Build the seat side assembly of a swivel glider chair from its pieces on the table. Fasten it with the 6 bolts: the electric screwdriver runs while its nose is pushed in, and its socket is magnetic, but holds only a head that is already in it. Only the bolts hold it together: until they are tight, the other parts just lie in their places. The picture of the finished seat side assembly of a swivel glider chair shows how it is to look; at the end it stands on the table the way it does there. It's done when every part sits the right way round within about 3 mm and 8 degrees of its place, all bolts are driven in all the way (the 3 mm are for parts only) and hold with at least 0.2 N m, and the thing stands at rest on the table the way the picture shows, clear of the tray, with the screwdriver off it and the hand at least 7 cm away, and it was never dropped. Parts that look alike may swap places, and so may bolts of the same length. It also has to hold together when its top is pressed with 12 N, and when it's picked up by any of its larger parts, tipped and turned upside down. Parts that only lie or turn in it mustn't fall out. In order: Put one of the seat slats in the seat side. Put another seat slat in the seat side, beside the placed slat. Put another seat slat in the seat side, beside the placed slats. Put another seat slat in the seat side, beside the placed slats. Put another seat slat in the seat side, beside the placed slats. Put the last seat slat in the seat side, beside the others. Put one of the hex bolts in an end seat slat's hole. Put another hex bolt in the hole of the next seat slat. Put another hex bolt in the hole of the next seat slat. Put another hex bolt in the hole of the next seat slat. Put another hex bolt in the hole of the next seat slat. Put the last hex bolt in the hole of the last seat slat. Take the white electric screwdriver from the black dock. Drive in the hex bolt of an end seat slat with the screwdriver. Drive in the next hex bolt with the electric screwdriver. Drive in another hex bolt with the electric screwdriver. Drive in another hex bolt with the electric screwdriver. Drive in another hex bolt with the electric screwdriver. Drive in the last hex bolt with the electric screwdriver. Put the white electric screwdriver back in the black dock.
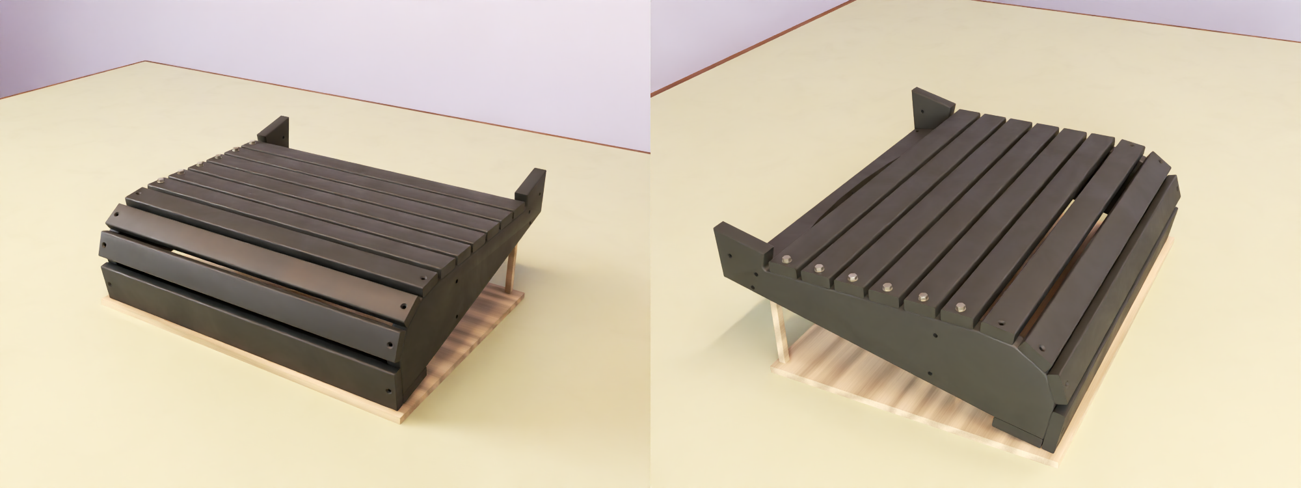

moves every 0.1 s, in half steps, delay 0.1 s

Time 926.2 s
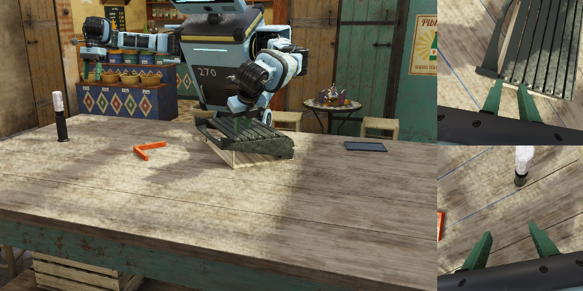C519 R363565663489598482417501556062e365530749 L518589559489586550590487542026e564540596

R433506450511520492500 L519456532494474486500
R425510444512522490500 L521456533494470486500
R426508447512520490500 L520454531493468487500
R433506455511518492500 L522458532493470487500
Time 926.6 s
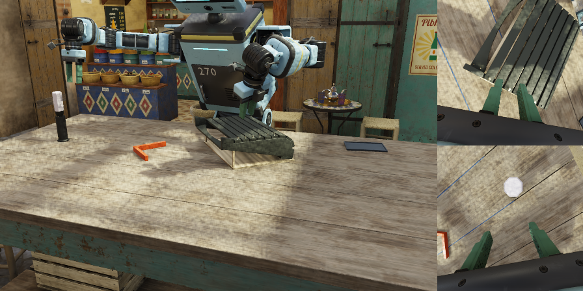C519 R348567652495600491426502568062e365528733 L522579566488590543577481560026e579535598

R444506460509516496500 L522460532493472487500
R453504465508514497500 L520458531495470488500
R466502474505510498500 L518460527495468488500
R479500485503506499500 L519464525494468490500
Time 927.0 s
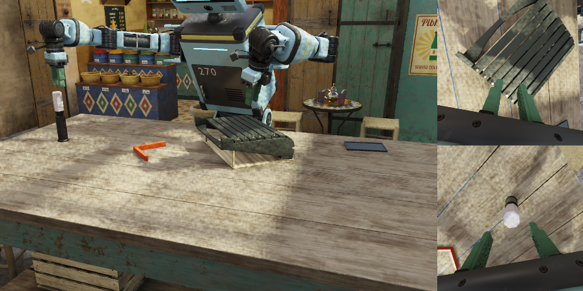C519 R337568643499600499435500576062e370527713 L527570573488593535559479578026e590531603

R488500494 L514472521494468490500e529482517
L508484511494468490500
L503492504493466492500
R498508499502500501500 L502502501494466490500
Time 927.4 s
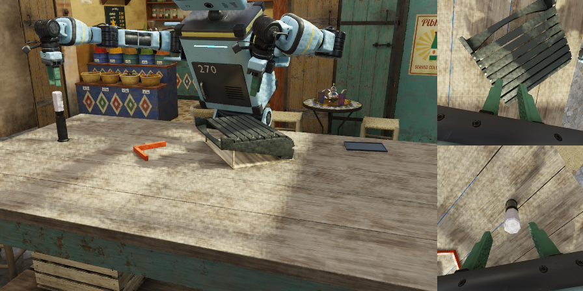C519 R335567642500600499436500577062e373525708 L529565576487595527540480590026e597527606

L500498496493466492500
L499500497492466494500
L499500497492466494500
L500500496492466494500
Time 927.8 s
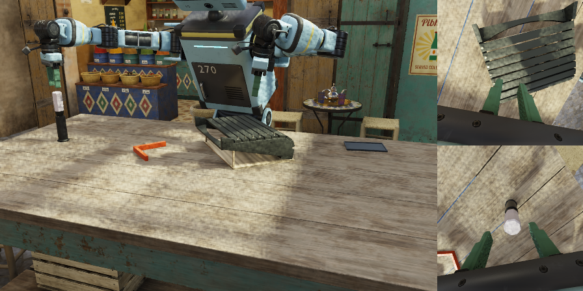C519 R335568642499600500436499577062e373525707 L529565576487598517510484598026e599527607

L500500496493466496500
L502500496492466498500
L499500497492466498500
L499500497492466498500
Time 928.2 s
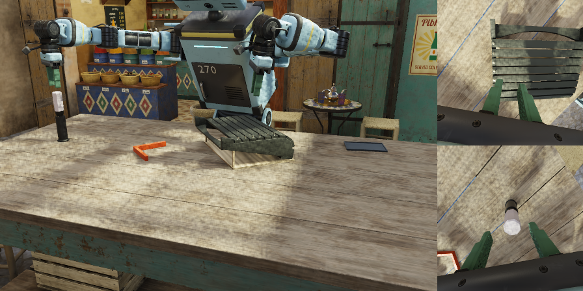C519 R335568642499600500436499577062e373525707 L529565575487599508483490598026e601527609

L500500496494466499500
L500500496494466499500
L499500497493466501500e508492506
Re498504499 L501500498493466501500
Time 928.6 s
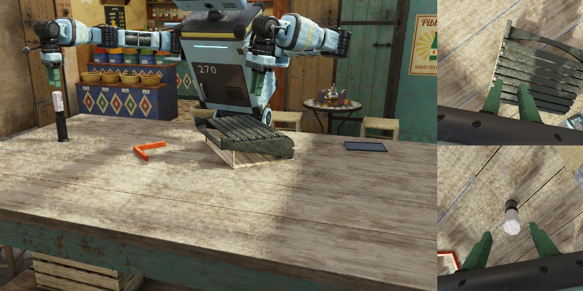C519 R335568642499600500436499577062e373525707 L529565575487599499458496590026e603527610

L501500498492466503500e508498506
Re498506499 L501500498494466504500
R501492498 L498494495491466504500e508490506
Re499510497 L499506497494466504500
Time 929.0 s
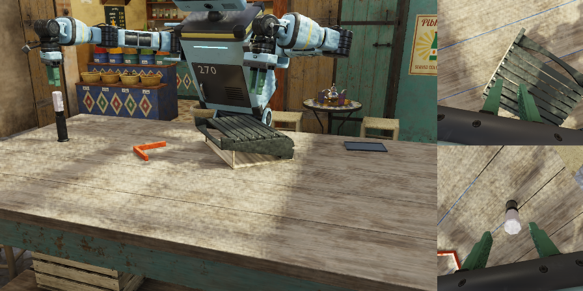C519 R335568642499600500436499577062e373525708 L529565574486599489435499576026e605527611

L497496496493468505500
L501506498495470504500
L499498497495476504500
L501498498495480504500
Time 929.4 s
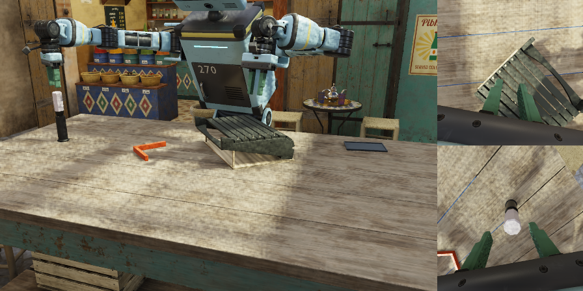C519 R335568642499600500436499577062e373526707 L529565573486597482420500560026e606527612

L501500498496486503500
L501500498497492501500
hold
L500500500500498500500
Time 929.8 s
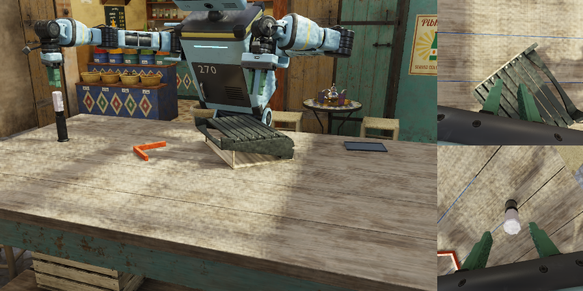C519 R335568642499600500436499577062e373526707 L529565573487597477414500551026e607527612

hold
hold
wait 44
R501504503
R501512503500502500500
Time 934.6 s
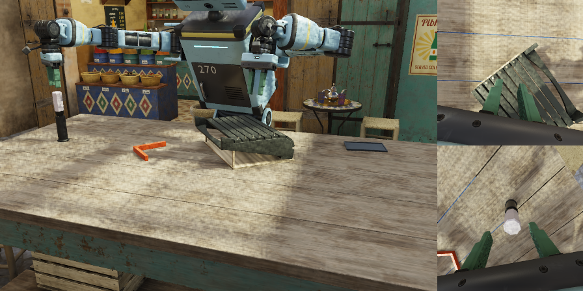C519 R335568642499600500436499577062e373526707 L529565573487597477413500550026e607527612

R501522503501504498500
R500532504
R500542504500504500500
R501550503
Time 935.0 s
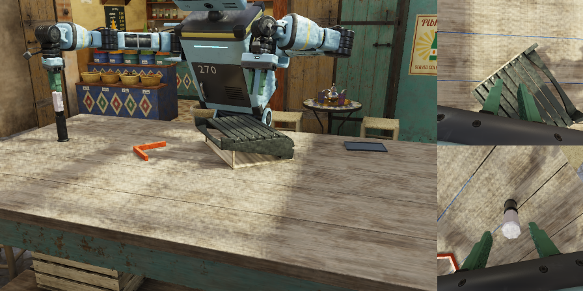C519 R335574643500600501438499578062e372528709 L529565573487597477413500550026e607527612

R499552502
R500550500
R500538500
R500526500
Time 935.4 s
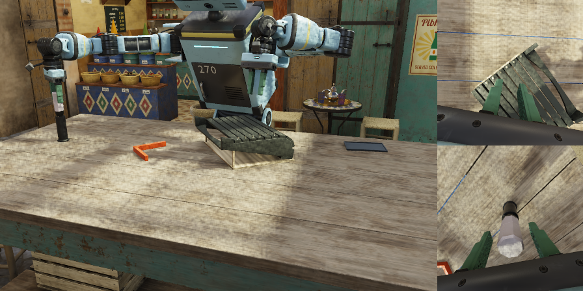C519 R335584643500600501438499579062e371534710 L529565573487597477413500550026e607527612

R500516500
R500508500
hold
hold
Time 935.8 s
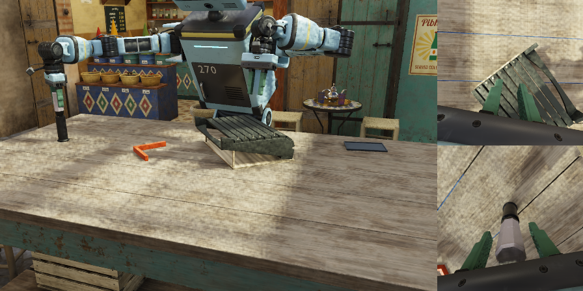C519 R335588643500600501438499579062e371536710 L529565573487597477413500550026e607527612

R502500501500500500460
R500500500500500500460
R500500500500500500460
R500500500500500500460
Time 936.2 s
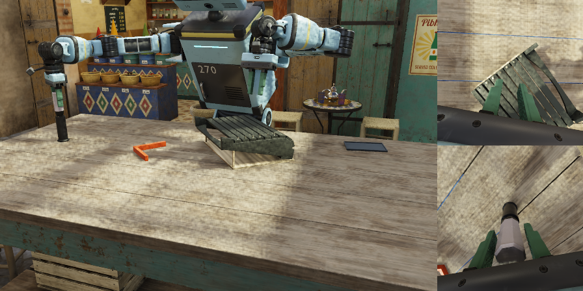C519 R335588643500600501438499579040e371536711 L529565573487597477413500550026e607527612

R500500500500500500466
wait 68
R500496500
R502492501
R502484501
R502474501
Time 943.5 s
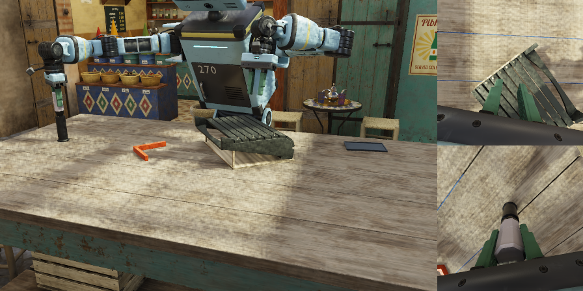C519 R335588643499600501438499579034e371536711 L529565573487597477413500550026e607527612

R500462500
R499456502
R499450502e500472500
R499442502 Le500500500
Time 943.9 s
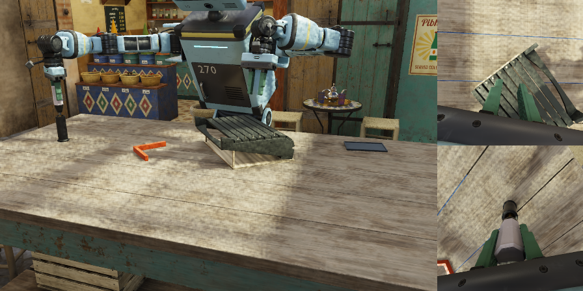C519 R335581644500600501438499579034e371533711 L529565573487597477413500550026e607527612

R500438500
R502438496
R503448499
R500442500
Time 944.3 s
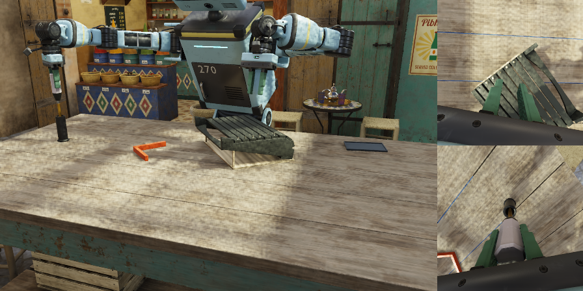C519 R335568644500600501438499579034e372526709 L529565573487597477413500550026e607527612

R505446498500502500500
R515452492500506500500
R526460484500510500500
R535468480500514500500
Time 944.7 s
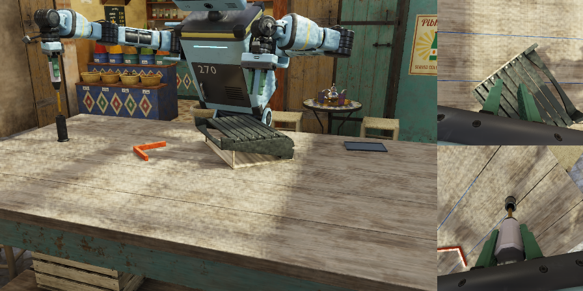C519 R337557643500600501440499580034e374521707 L529565573487597477413500550026e607527612

R551478470500520500500
R564490463500526500500
R571498458500530500500
R576500456500532500500
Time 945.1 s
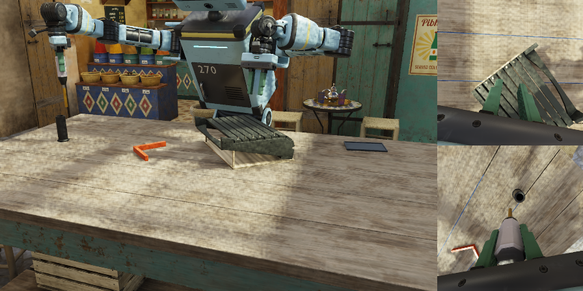C519 R347552636499600500453499588034e376519704 L529565573487597477413500550026e607527612

R581502456500534500500e513500480
R581504456498534499500
R581504456498534499500
R582504454500534500500
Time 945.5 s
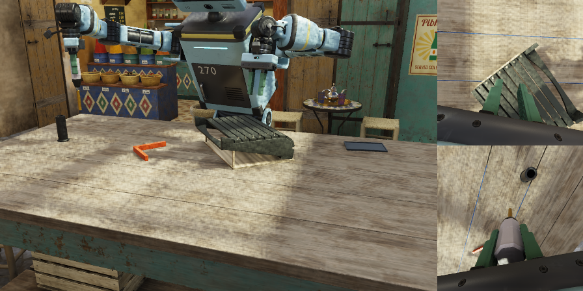C519 R364553627499600500477500597034e378520699 L529565573487597478413500550026e607528612

R576504458500532500500
R564500463500528500500e524494470
R553498471500524500500 Le502496501
R545498478500520500500
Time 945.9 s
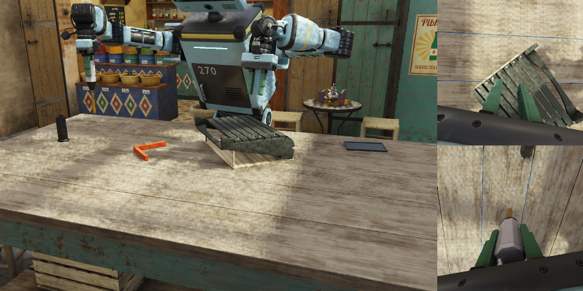C519 R381554617499600500501500600034e384520691 L529565573487597477413500550026e607528612

R531498482498514499500
R516504490
R507496495500504500500
R503496499500502500500
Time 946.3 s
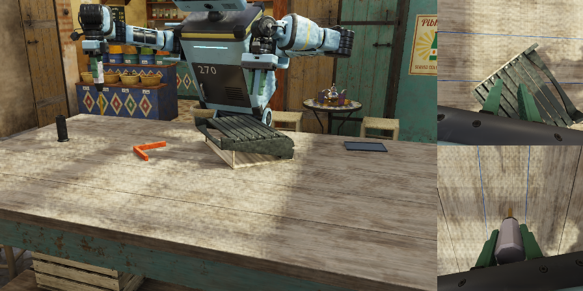C519 R388555613500600500511500599034e387519688 L529565573487597477413500550026e607527612

hold
hold
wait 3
B499502506
B497505516
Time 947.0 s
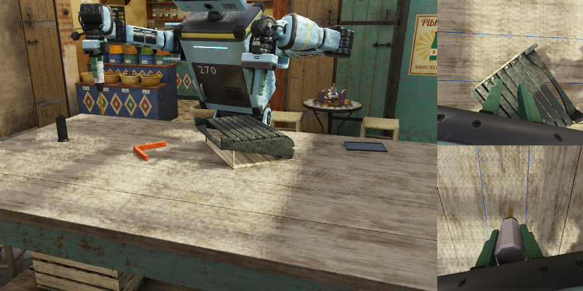C519 R388555613500600500512500599034e387519688 L529565573487597477413500550026e607527612

B494509527
B492513538
B490517548
B488519557
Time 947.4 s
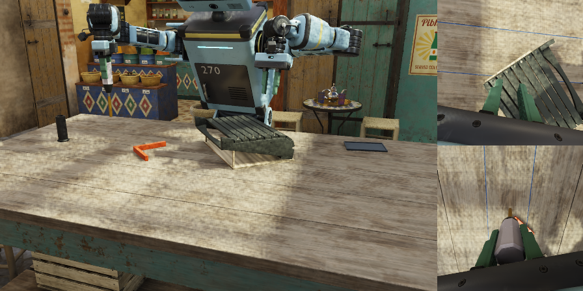C519 R401555604500600500505500600034e395519678 L544565575489597476410500543026e619527620

B486521564
B485523570
B484524573
B484525576
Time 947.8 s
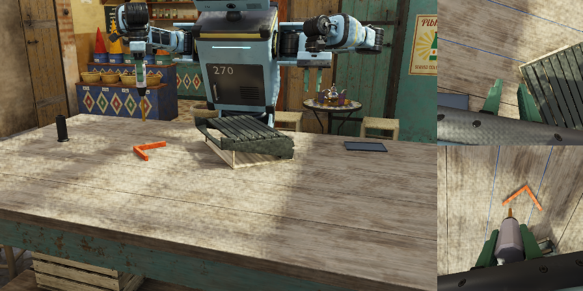C519 R437555586500600500486500599034e417519658 L584565585493597475403500525026e648527644

B483525577
B483524577
B484524574
B486523569
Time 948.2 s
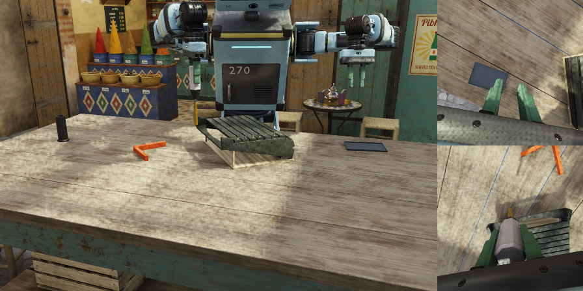C519 R485555574500600500463500593034e449519639 L628565607499597474400500502026e677527680

B487520562
B488518556
B490515547
B492512537
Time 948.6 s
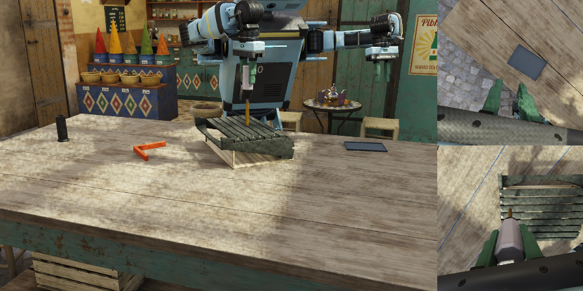C519 R527555573499600500445500584034e478519629 L660565633504597474402500482026e693527714

B495509527
B497506515
hold
hold
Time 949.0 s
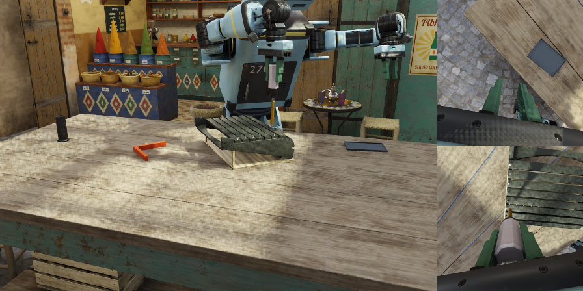C519 R545554576499600500438500578034e491519627 L672565647507596475404500474026e699527730

hold
hold
hold
hold
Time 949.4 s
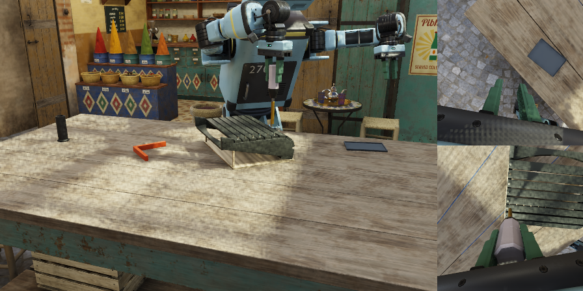C519 R544555575500600500438500579034e491519627 L672565647507597475403500474026e699527730

hold
hold
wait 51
R501500498
R504504497
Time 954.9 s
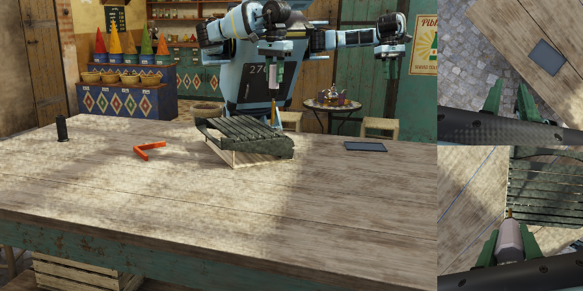C519 R545555575500600500438500579034e491519627 L672565647507597475404500474026e699527730

R506512496
R505518494
R506522492
R504520493
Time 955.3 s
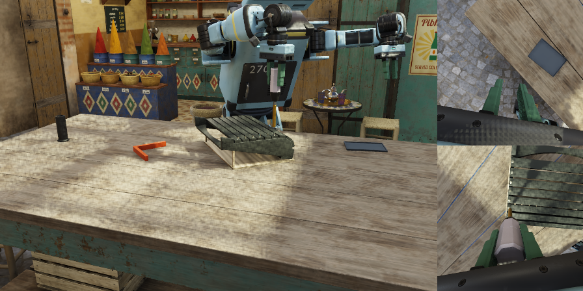C519 R546558574500600500438500578034e492521627 L672565647507597475404500474026e699527730

R502514496
R500508500
hold
R500500500
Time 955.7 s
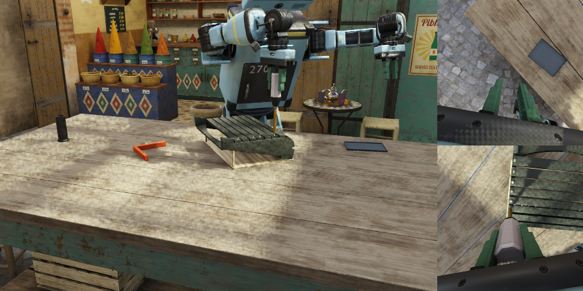C519 R546561573500600500438500578034e493523627 L672565647507597475404500474026e699527730

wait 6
R499500502
R499504502
R500506500
R500504500
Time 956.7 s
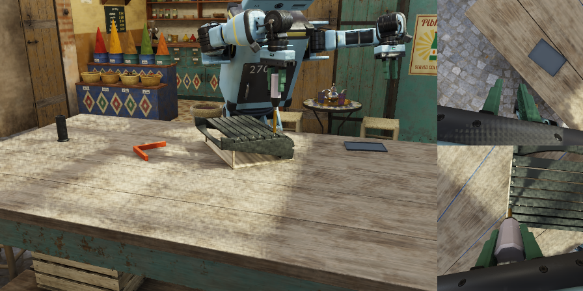C519 R546562574500600500438500578034e493523627 L672565647507597475404500474026e699527730

hold
R500506500
hold
R500506500
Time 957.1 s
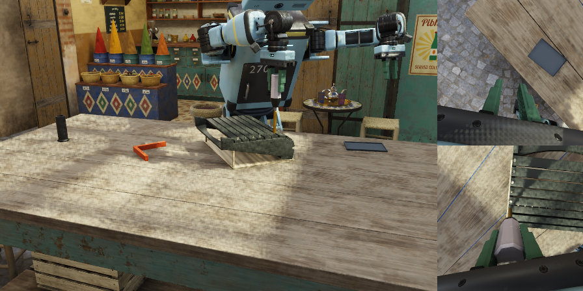C519 R546562573500600499438500579034e493523626 L672565647507597475404500474026e699527730

R500506500
hold
R500508500
hold
R500508500
hold
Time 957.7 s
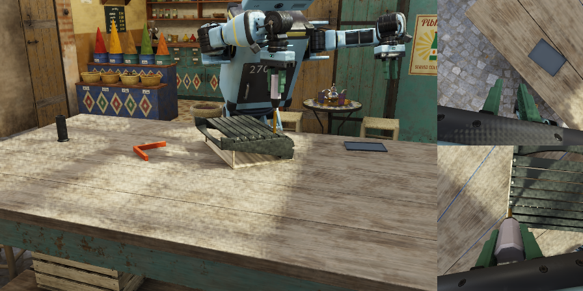C519 R546563573499600499438500579034e493523626 L672565647507597475404500474026e699527730

R503508499
R500508500
R500508500
hold
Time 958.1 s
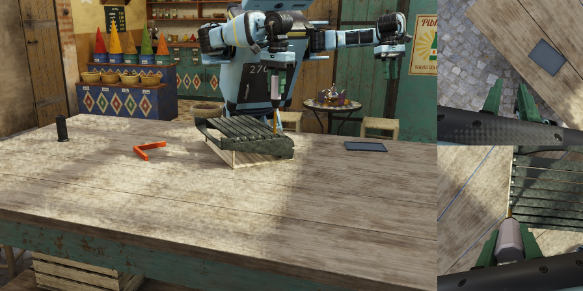C519 R546563574500600499438500578033e493524626 L672565647507597475404500474026e699527730

R501508498
hold
R500508500
R500508500
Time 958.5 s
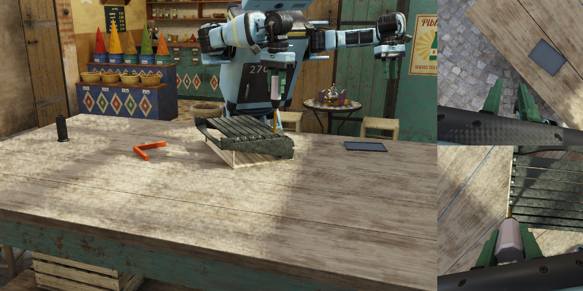C519 R546563573499600500438500578033e493524626 L672565647507597475404500474026e699527730

hold
hold
hold
hold
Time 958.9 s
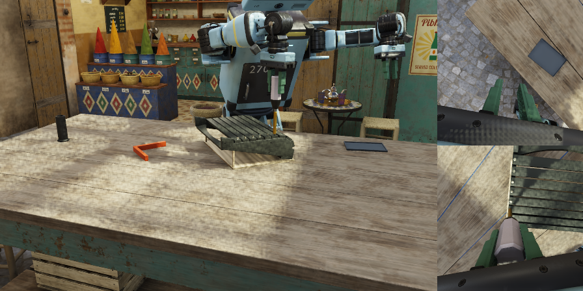C519 R546563574500600499438500579033e493524626 L672565647507597475404500474026e699527730

hold
hold
hold
hold
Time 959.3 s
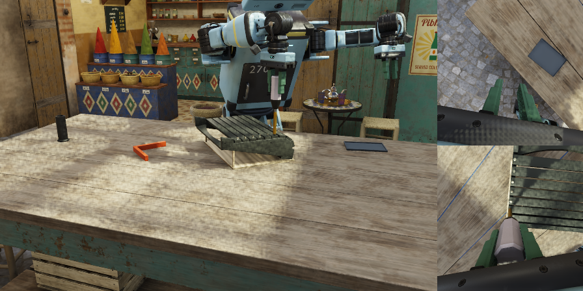C519 R546563574500600499438500578033e493524626 L672565647507597475404500474026e699527730

R500508500
R500510500
hold
hold
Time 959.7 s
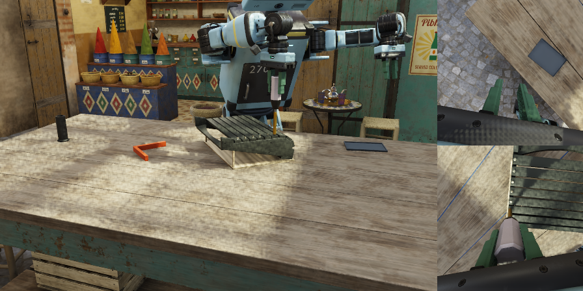C519 R546564574500600499438500578033e493524626 L672565647507597475404500474026e699527730

R500508500
hold
hold
R501508498
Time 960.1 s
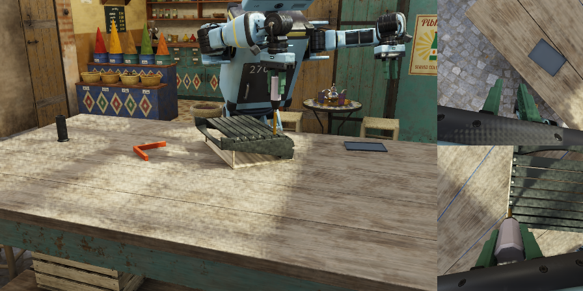C519 R546564574500600499438500579033e492524626 L672565647507597475404500474026e699527730

R501510498
hold
hold
hold
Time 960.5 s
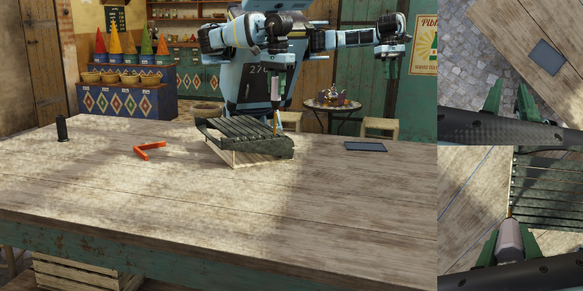C519 R546564573499600500438500578033e493524626 L672565647507597475404500474026e699527730

hold
R500508500
hold
hold
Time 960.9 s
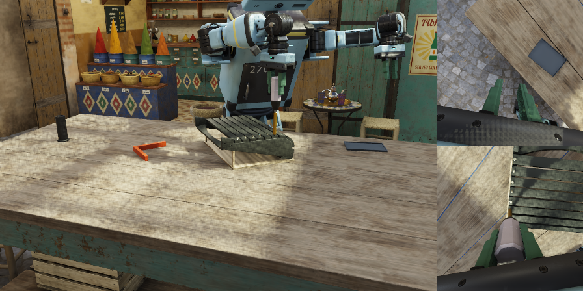C519 R546564574499600499438500578033e493524626 L672565647507597475404500474026e699527730

hold
hold
R500510500
hold
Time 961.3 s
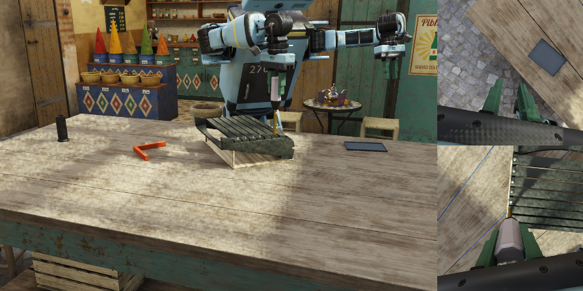C519 R546564574500600499438500579033e492524626 L672565647507597475404500474026e699527730

hold
hold
hold
R501510498
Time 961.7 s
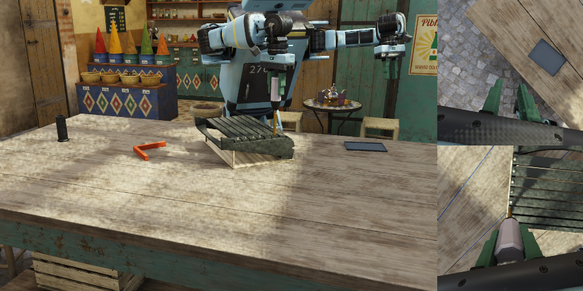C519 R546565574500600499438500579033e492525626 L672565647507597475404500474026e699527730

hold
hold
hold
hold
